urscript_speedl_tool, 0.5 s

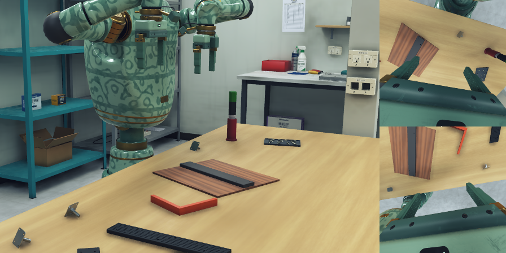R -108 128 1555, 0 100 1, -41 1 -91, 110. L 57 176 1906, -1 100 0, 44 0 90, 110. Base. Camera 502, 0 20 98, 100 -2 0

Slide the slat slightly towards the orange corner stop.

speedl(in_tool([0.140, -0.192, 0.147, 0.02, -0.02, -1.21]), a=5) # right
rq_move(0) # right
speedl(in_tool([0.001, 0.001, -0.001, 0.00, 0.00, 0.00]), a=5) # left
rq_move(0) # left
set_base([0.000, 0.000, 0.000])
